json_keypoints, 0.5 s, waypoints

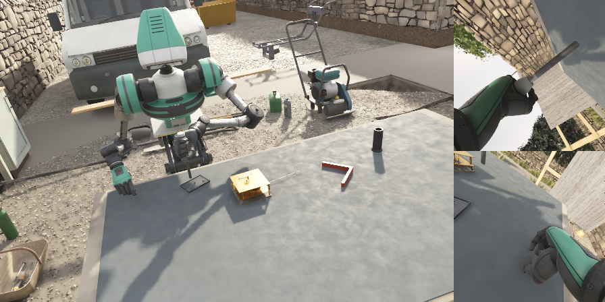R 441 -273 791, 12 18 -98, 98 11 14, 3, tips 18 34 106, 19 60 108, 6 43 74, -10 40 66, -22 39 59. L 617 -26 1002, 100 2 -2, -2 100 6, 0, tips 35 -65 102, 20 -38 68, 6 -37 68, -9 -32 64, -22 -31 61. Base. Camera 1677 -82 1563, -86 17 -47, 26 95 -14
{"right": {"points": [426.6, -293.8, 908.1, 429.5, -273.9, 789.3, 451.7, -271.3, 792.4], "thumb": [17.9, 34.2, 106.3], "index": [18.6, 60.2, 107.7], "middle": [6.1, 43.4, 74.2], "ring": [-9.7, 40.4, 65.9], "little": [-21.5, 39.4, 59.0]}, "left": {"points": [497.4, -28.9, 1004.7, 617.1, -16.3, 1002.7, 617.5, -36.3, 1001.4], "thumb": [35.1, -65.3, 102.0], "index": [19.9, -37.9, 68.4], "middle": [5.9, -36.6, 68.2], "ring": [-9.0, -32.0, 63.8], "little": [-21.7, -30.7, 61.1]}, "base": [0.0, 0.0, 0.000]}

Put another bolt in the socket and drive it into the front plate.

{"right": {"points": [426.2, -293.7, 908.4, 429.2, -273.8, 789.5, 451.5, -271.2, 792.7], "thumb": [17.9, 34.0, 106.4], "index": [18.5, 60.3, 107.7], "middle": [6.0, 43.3, 74.0], "ring": [-9.7, 40.1, 65.7], "little": [-21.3, 39.5, 58.7]}, "left": {"points": [502.4, 52.7, 1013.9, 618.5, 84.6, 1010.9, 622.1, 65.0, 1009.6], "thumb": [33.4, -70.3, 98.8], "index": [20.3, -43.9, 56.4], "middle": [5.4, -42.6, 57.1], "ring": [-9.2, -41.9, 54.8], "little": [-21.8, -41.7, 47.2]}}
